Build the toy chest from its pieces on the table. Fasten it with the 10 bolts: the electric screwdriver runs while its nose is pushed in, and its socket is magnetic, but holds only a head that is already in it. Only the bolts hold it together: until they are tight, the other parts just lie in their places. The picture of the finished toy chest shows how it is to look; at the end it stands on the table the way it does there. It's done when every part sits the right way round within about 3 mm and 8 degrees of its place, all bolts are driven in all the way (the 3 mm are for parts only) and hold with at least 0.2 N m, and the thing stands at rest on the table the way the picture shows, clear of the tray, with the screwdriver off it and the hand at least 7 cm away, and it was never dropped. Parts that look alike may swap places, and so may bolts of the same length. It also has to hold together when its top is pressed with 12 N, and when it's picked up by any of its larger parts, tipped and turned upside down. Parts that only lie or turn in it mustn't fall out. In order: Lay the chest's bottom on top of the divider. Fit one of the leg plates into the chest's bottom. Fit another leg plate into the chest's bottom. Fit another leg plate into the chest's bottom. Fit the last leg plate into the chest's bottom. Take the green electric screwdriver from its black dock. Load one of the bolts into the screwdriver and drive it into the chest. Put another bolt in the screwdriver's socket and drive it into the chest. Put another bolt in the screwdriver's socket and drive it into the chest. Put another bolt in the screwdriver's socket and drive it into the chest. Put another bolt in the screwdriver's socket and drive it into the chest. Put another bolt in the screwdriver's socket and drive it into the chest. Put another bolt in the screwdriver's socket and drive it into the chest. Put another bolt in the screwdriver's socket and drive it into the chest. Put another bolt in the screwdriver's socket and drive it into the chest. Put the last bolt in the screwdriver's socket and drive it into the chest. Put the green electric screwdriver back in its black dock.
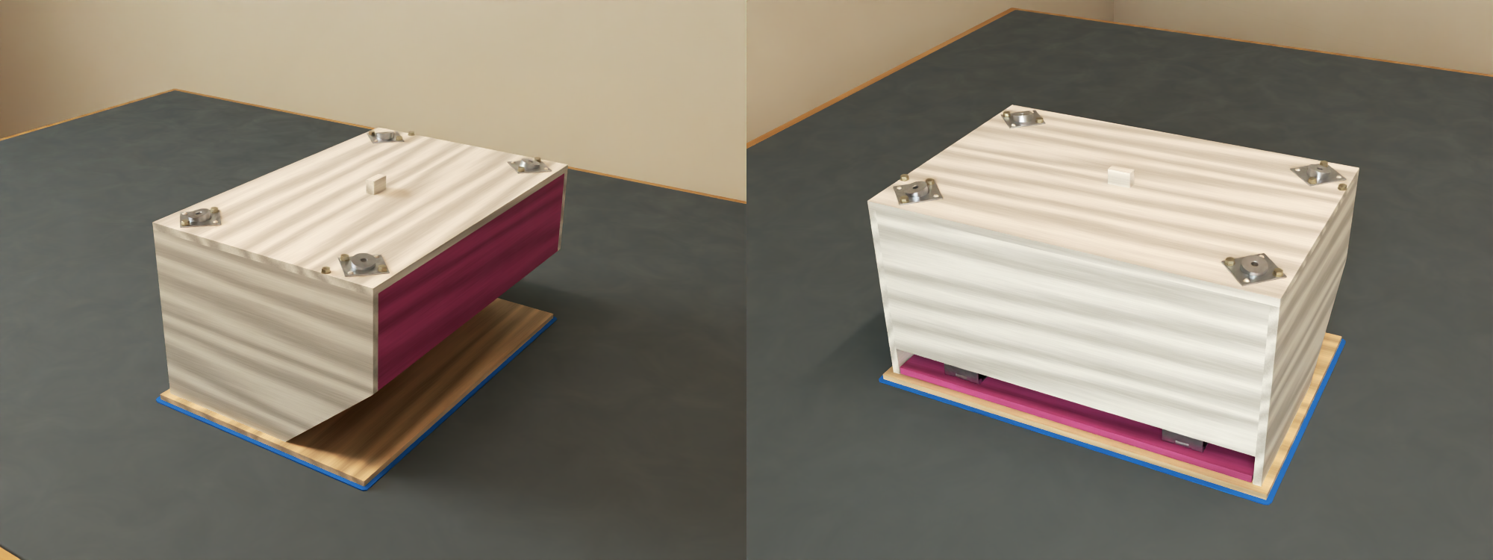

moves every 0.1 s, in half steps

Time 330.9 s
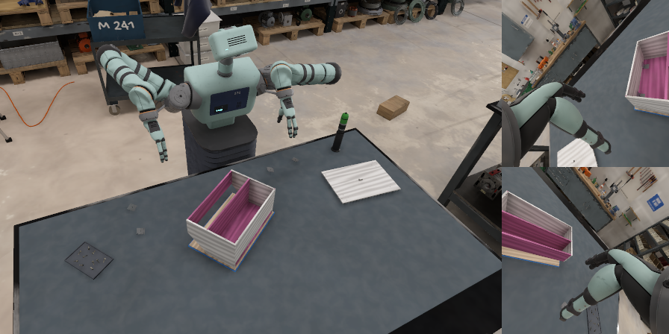C543 R431702484500600499543500410080t513490603i518589604m503590605e373655562 L544695512499600501458498591081t513510603i518411604m503410605e593669577

R500496504 L500498504
hold
hold
L502496502
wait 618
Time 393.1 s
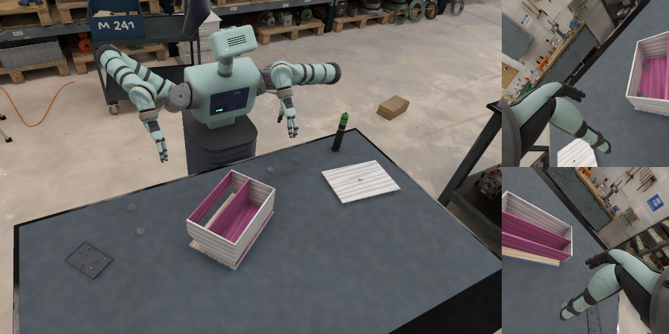C543 R431702484500600499543500410080t513490603i518589604m503590605e373655562 L544695512499600501458498591081t513510603i518411604m503410605e593669577

L504498502500502502500
L514500502502504504500
L530506499504508508500
L548510497506514512500e530554511
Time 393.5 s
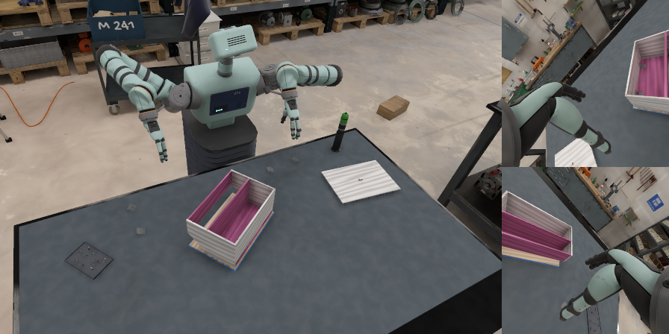C543 R431702484500600499543499410080t513490603i518589604m503590605e373655562 L548696511494600504462494592081t513510603i518411604m503410605e595672578

Re500500494 L570516496506518514500
L592522498504518516500e543582531
L614524505500518514500e545590545
L632540519498518512500e543594559
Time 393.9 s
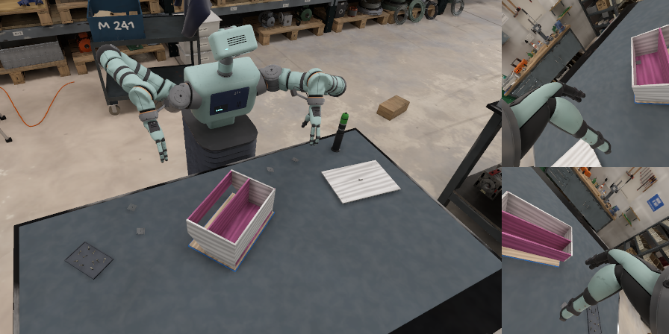C543 R431703484500600499543500410080t513490603i518589604m503590605e373655562 L570702511484598508477489597081t513510603i518411604m503410605e605689586

L647544531496516508500e538586571
L657546543494514500500
R500498502 L657548559492510494500e522564586
L648542571492508490500
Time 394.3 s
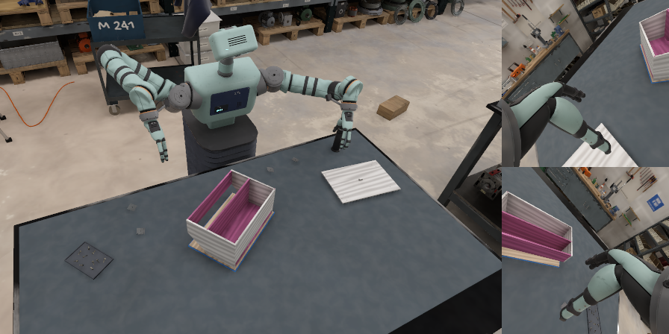C543 R431702484500600499543499410080t513490603i518589604m503590605e373655562 L604712521484599504486494599081t513510603i518411604m503410605e612705604

L636538577494506486500e508538578
L616530575498506482500
L592520568500504482500
L565512555500502484500
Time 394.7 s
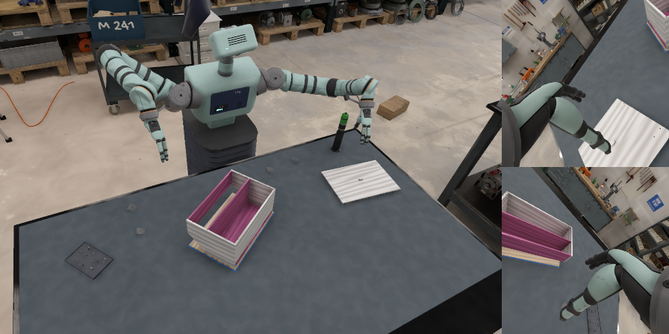C543 R431702484500600499543499410080t513490603i518589604m503590605e373654562 L629719537496600501490499599081t513510603i518411604m503410605e613711621

L541506535502502490500
L518500518502502494500
hold
hold
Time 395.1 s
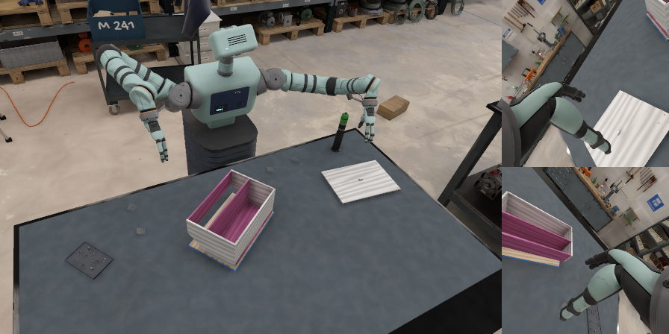C543 R431702484500600499543500410080t513490603i518589604m503590605e373654562 L633720540500600501491499600081t513510603i518411604m503410605e613711624

hold
hold
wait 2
B500502500
B501509500
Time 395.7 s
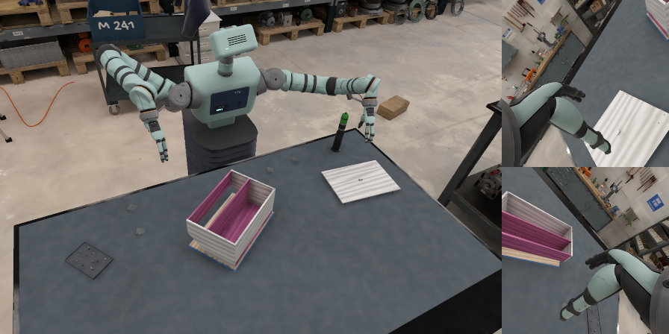C543 R431702484500600499543500410080t513490603i518589604m503590605e373654562 L633719540500600502491498600081t513510603i518411604m503410605e613711624

B504519500
B506530500
B507541500
B508550499
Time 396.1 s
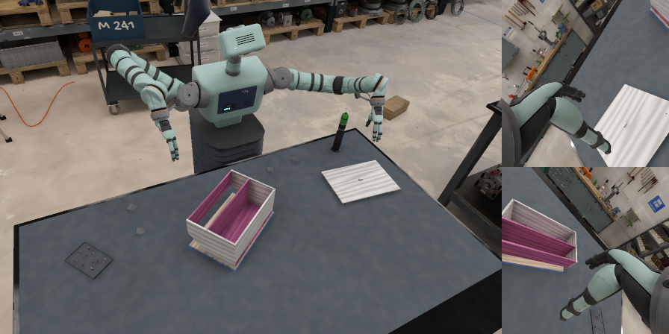C543 R440703486500600500543499410080t513490603i518589604m503590605e386654565 L642719543500600502490498600081t513510603i518411604m503410605e625711628

B510556499
L500498504 B511560500
B511563500
B510563499
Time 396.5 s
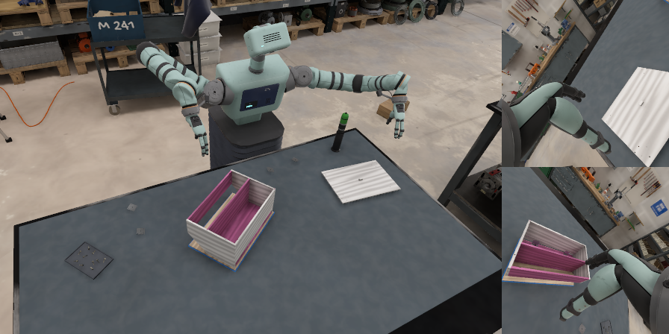C543 R469702494500600499542500409080t513490603i518589604m503590605e411654573 L671720550500600502491498600081t513510603i518411604m503410605e651711635

B510561500
B510557500
B509552500
B507543500
